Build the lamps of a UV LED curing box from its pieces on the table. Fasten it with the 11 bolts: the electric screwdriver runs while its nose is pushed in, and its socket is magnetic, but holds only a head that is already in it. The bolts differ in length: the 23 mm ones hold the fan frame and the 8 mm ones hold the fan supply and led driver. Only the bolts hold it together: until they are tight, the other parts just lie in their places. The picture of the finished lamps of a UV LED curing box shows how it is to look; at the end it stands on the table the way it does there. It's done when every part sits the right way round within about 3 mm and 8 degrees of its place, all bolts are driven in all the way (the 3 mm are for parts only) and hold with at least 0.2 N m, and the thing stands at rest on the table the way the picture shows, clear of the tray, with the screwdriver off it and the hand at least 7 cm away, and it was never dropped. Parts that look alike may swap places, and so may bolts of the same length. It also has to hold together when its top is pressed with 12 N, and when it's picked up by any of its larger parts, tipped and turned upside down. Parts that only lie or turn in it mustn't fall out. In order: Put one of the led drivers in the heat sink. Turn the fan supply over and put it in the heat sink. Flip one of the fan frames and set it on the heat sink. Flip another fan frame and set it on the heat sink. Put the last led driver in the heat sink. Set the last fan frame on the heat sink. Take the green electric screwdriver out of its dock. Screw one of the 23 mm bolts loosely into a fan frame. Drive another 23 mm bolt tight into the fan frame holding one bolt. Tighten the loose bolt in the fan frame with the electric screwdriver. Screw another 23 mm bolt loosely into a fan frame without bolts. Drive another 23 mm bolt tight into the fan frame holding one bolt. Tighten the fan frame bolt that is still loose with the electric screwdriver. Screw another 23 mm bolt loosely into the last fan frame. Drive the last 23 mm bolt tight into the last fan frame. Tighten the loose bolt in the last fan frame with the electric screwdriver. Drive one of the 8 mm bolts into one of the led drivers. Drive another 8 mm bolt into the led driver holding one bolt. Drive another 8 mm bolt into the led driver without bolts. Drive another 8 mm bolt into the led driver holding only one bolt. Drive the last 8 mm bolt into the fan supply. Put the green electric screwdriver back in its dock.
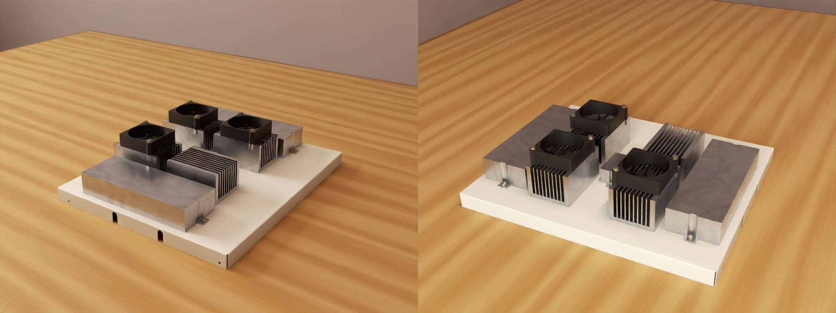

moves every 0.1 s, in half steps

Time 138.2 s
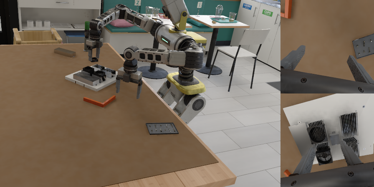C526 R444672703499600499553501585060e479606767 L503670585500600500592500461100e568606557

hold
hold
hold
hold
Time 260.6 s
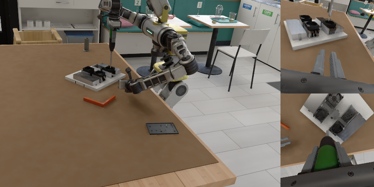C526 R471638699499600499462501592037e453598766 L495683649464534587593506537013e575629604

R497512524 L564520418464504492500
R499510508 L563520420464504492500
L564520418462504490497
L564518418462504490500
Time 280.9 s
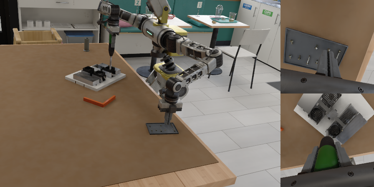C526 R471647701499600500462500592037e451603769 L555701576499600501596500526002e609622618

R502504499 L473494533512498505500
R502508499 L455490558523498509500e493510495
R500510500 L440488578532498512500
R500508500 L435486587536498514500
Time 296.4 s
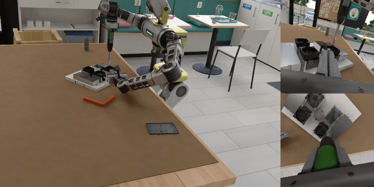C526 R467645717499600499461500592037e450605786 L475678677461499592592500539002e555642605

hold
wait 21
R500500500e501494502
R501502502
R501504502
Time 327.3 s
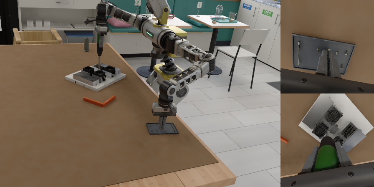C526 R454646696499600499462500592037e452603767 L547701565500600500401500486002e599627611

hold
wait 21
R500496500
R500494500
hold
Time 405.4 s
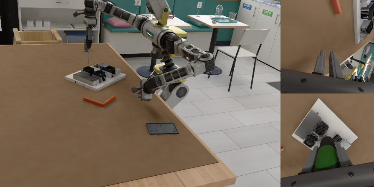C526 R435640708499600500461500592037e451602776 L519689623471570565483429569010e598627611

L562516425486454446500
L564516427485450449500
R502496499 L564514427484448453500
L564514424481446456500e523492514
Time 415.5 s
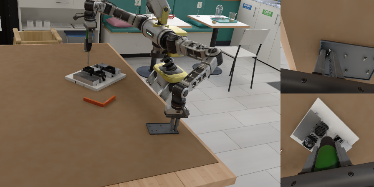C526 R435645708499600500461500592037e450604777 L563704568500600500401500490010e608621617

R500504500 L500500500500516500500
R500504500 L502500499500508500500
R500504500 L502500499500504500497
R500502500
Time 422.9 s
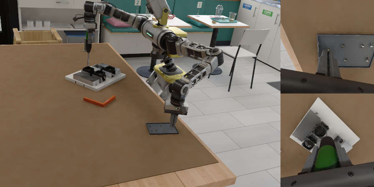C526 R435647707500600500461500592037e450606777 L561700571499600503400499502002e609621618

R500506503 L449490563522544516500
R498510501 L436490579527554519500
L431488586528560523500
R500508500 L430486587525560529500
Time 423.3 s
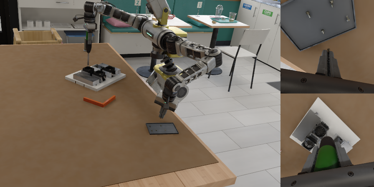C526 R435647708500600500461500592037e450606777 L548698587489597523409481538002e608622617

L430486587526558533500
L430486587524558537500
R500506500500500500500 L430484587521556540500
L430482587519554544500
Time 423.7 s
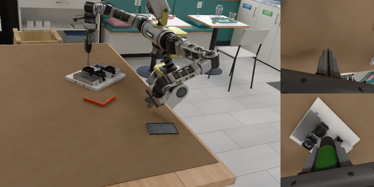C526 R435647708499600500461500592037e450606777 L531694609478585549449448568002e604624614

L428482585519552547500
L428482585518548548500
L428482585516546552500
L430482584514542556500
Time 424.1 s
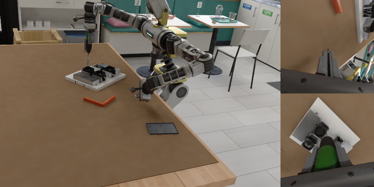C526 R435647708499600500461500592037e450606777 L515690628471567568500429570002e596627610

L433480584514538559500
L433480584512536560500
L433480584512532563500e445510482
L433480581511528565500
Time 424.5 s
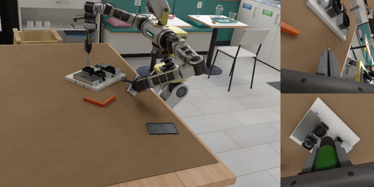C526 R435647708499600500461500592037e450606777 L502686645465547581545432558002e586630606

L434480580508524567500e434518485
L433482581509522569500
L432480580508518570500
L435482577509512569500e428540499
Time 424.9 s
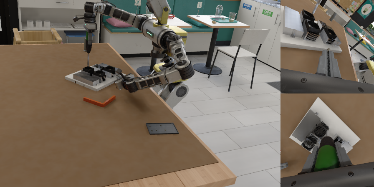C526 R435647708499600500461500592037e450605777 L485681665462519590585468543002e571636604

L438482575509508566500
L449484560506504556500
L464490541504502539500
L481494521503500521500
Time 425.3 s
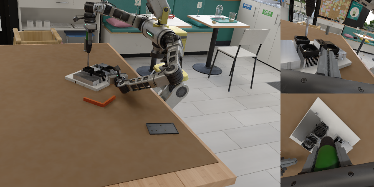C526 R435647708499600500461500592037e450606777 L475678677461500592592499539002e558645605

L494498508
hold
hold
hold
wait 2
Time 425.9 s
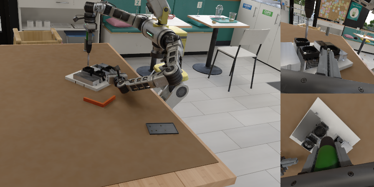C526 R435647708499600500461500592037e450606777 L475678677461500592592500539002e557646606

hold
hold
hold
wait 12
R500502500
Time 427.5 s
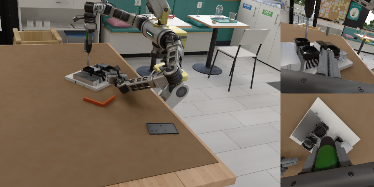C526 R435647708499600500461500592037e450606777 L475678677461500592592500539002e557646606

R500498500
R500498500
R500498500
R500496500
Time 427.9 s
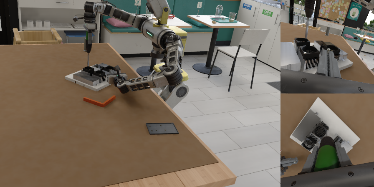C526 R435647708499600500461500592037e450606777 L475678677461500592592500539002e557646606

hold
hold
hold
hold
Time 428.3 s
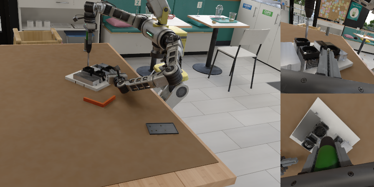C526 R435647708499600500461500592037e450606777 L475678677461500592592500539002e557646606

hold
hold
hold
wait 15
R500494500
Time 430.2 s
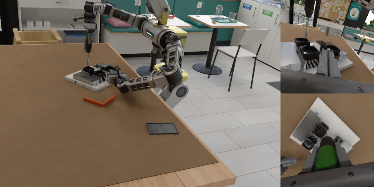C526 R435647708499600500461500592037e450606777 L475678677461500592592500539002e557646606

R502490499
R509482492
R520474483
R538472470
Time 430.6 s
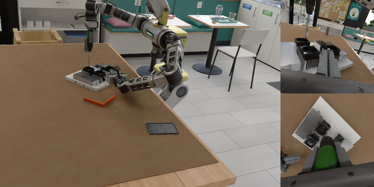C526 R438643705499600500461500592037e451604775 L475678677461500592592500539002e557646606

R553470457
R565470447
R571472441
R573472440e524474445
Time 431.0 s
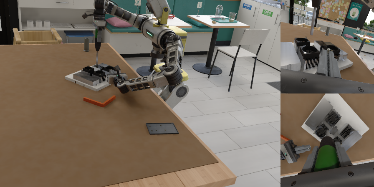C526 R452637693499600500461500592037e454600765 L475678677461500592592500539002e557646606

R573470440
R570472440
R568476441
R560482451
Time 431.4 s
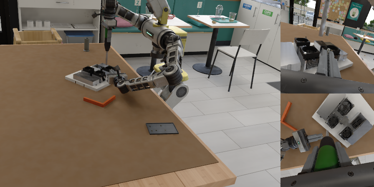C526 R468632680499600500461500592037e461595751 L475678677461500592592500539002e557646606

R548490461
R532498475
R515504487
R505504496
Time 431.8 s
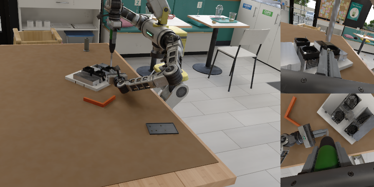C526 R474632675499600500461500592037e464594745 L475678677461500592592500539002e557646606

hold
hold
hold
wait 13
R503502500
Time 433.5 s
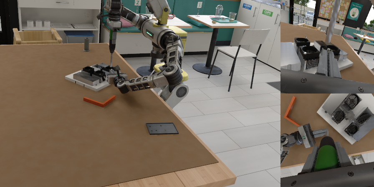C526 R474633675499600500461500592037e464594745 L475678677461500592592500539002e557646606

R505506503
R505510503
R505512503
R504512502 L500498500
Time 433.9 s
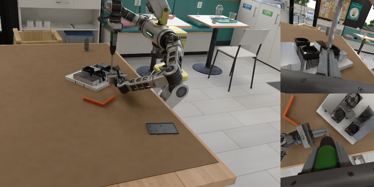C526 R475635676499600500461500592037e463595746 L475678677461500592592500539002e557646606

R503512500
R500510500
R500510500
R500512500
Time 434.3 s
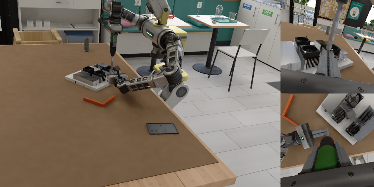C526 R475637676499600500461500592037e463596746 L475679677461501592592500539003e557646605

R501512502
R500508500
hold
hold
hold
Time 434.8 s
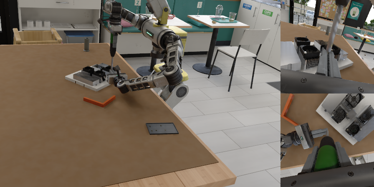C526 R475638676499600500461500592037e462597746 L475678677461501592592500539002e557646605

hold
hold
hold
hold
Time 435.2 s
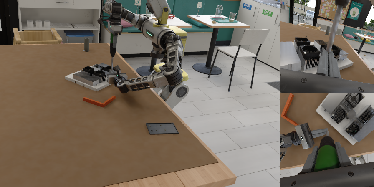C526 R475638676499600500461500592037e462597746 L475678677461500592592500539002e557646606

R500502500
R500498500
R500498500
R500498500
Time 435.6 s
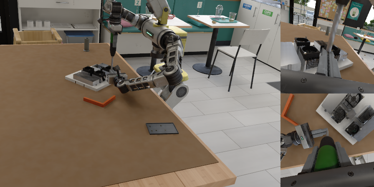C526 R475638676499600500461500592037e463596746 L475678677461500592592500539002e557646605

hold
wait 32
L500500500500500500515
L500500500500500500511
hold
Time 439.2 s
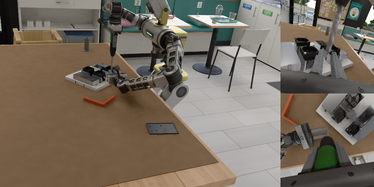C526 R475638676499600500461500592037e463596746 L475678677461500592592500539014e557646605

hold
R501496502
L502502496
R498492501 L505500488
R490488503 L513500475499500498500
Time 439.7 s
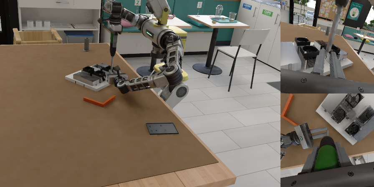C526 R475638676499600500461500592037e463596746 L475678676461500592592500539013e558646605

R477488510 L518502463498500491500
R454490521 L525506449498498476500
R434494531 L533510440497496460500
R421498534e482504537 L539514432496494446500
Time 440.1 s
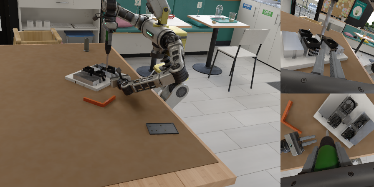C526 R465636680499600500461500592037e460597750 L481679665460509591590484541013e565640604

R414500535 L545518427492492436500
R412500536 L547518425492488433500
R419504535 L548518427492482433503
R431508530 L548520427491478431500
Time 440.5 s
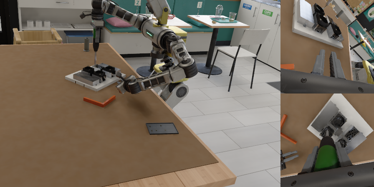C526 R446637688499600500461500592037e456599758 L491683649462533586568446551016e577633604

R449512523 L547518425492476433497
R472512514 L547516423492472436500
R488510505 L547514423489468438500
L547514423488464440500
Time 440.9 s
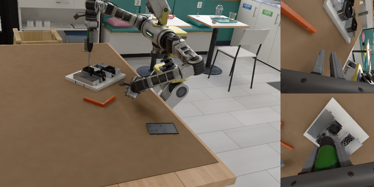C526 R439640691499600500461500592037e454601760 L502687632467557575523427565013e585629606

L547516423487460442500
L547516423487458445500
L547516423486456446497
L548516421485452449496
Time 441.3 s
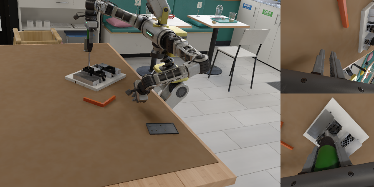C526 R439640691499600500461500592037e454601760 L512690614474576559470435570011e591628608

L547516420484450453500
L547514420482448458500
L548514421479446460500e517504507
Re501498502 L548514421479444463500
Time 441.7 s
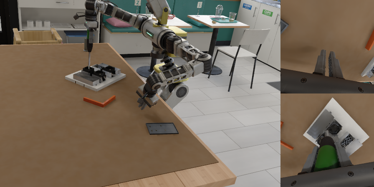C526 R439640691499600500461500592037e454602760 L523694597482591538426462556009e594627609

L550514420477440467500e512502505
L549512419475440471500
L547512420475440474500
R500496500 L545510424475442477500
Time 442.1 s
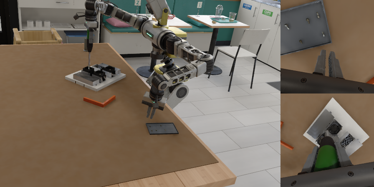C526 R439640691499600500461500592037e455602760 L534696579492598515403489520009e597627610

L540506434477450483500
L530504453482464489500
L518504472488478492500
L506502489
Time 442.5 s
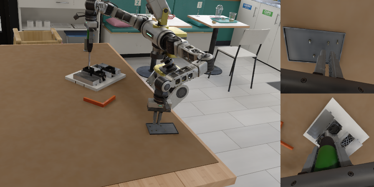C526 R439640691499600500461500592037e455602760 L541698567500600501400500492009e597627610

L502500499
L500500500500500500500
L500500500
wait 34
L500502500
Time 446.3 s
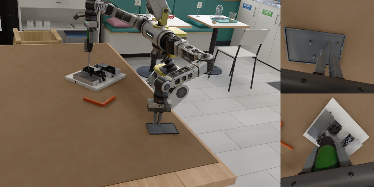C526 R439640691499600500461500592037e455602760 L541698567500600500400500491009e597627610

R501500502 L502506499500496500500
R501504502 L500510497500494500500
R501508502 L500514494500492500500
R503510500 L500518494500492500500
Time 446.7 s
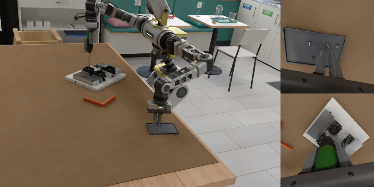C526 R439641691499600500461500592037e454602760 L541700566500600500401500487009e596627610

R503510500 L502518496500494500500
R500508500 L500516497
R498506501 L499512498
R498502501 L500510500
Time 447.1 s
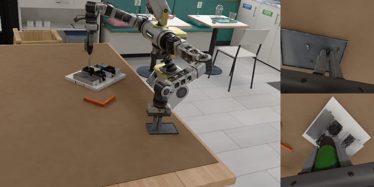C526 R439644691499600500461500592037e454604761 L541703566500600500401500484009e595628609

L501508502
hold
R500498497
hold
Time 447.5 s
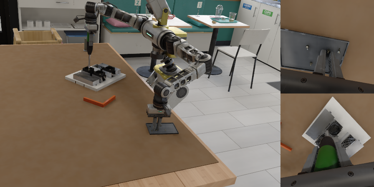C526 R439644691499600500461500592037e454604761 L541704566500600500401500484009e594628609

R503496500
hold
R500496503
hold
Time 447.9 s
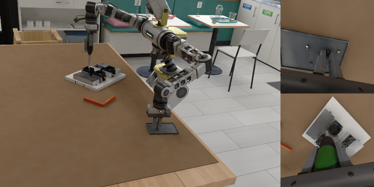C526 R439644691499600500461500592037e454604761 L541704566500600500401500484009e595628609

hold
hold
R502498499
hold
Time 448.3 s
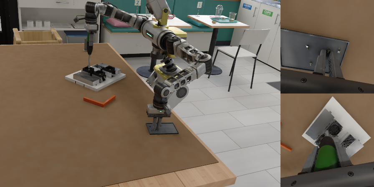C526 R439644691499600500461500592037e454604761 L541704566500600500401500484009e595628609

hold
hold
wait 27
R500498500
R499500498
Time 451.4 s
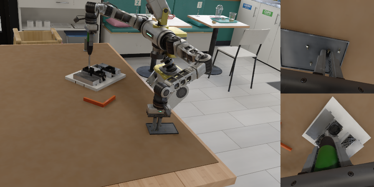C526 R439644691499600500461500592037e454604761 L541704566500600500401500484009e595628609

R497502500 L499500498
R497504500499502498500
R498506501
R500506500500500500500 L500500500500500500497
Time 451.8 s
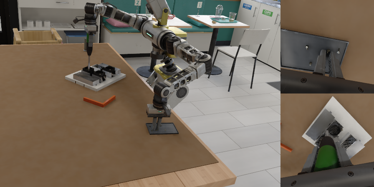C526 R438646691500600499462501593037e453605761 L541704566500600500401500484009e594628609

R502504499
R502502499
L500500500500500500497
hold
